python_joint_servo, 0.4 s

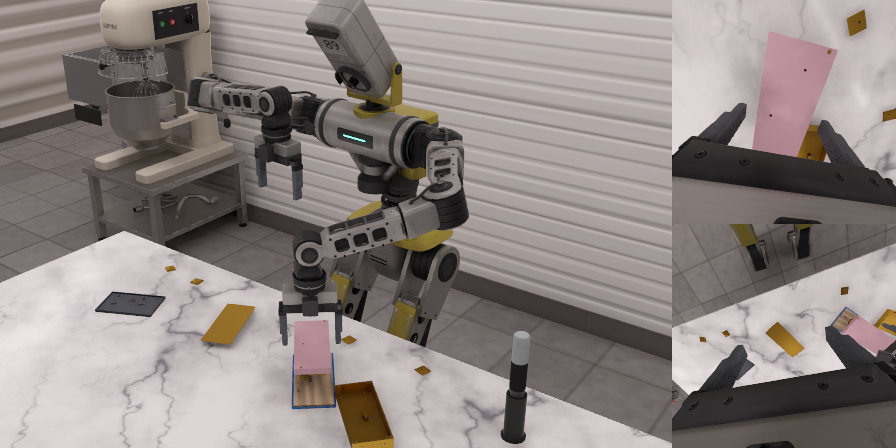R joints 109 21 -83 108 -69 97 -91, 340 -28 322, 0 0 -100, 0 100 0, 110. L joints 88 42 -102 82 -89 76 -94, 510 243 105, 0 0 -100, -72 69 0, 100. Torso joints 400. Base. Camera 1530 1322 1031, -65 -64 -41, -69 72 -2
right.servo_j([1.904, 0.374, -1.457, 1.888, -1.197, 1.690, -1.583])
right.gripper.move(0.110)
left.servo_j([1.540, 0.737, -1.788, 1.432, -1.556, 1.333, -1.640])
left.gripper.move(0.100)
torso.move(0.400)
base.move(0.000, 0.000, 0.000)

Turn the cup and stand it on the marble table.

left.servo_j([1.515, 0.733, -1.794, 1.420, -1.569, 1.308, -1.644])
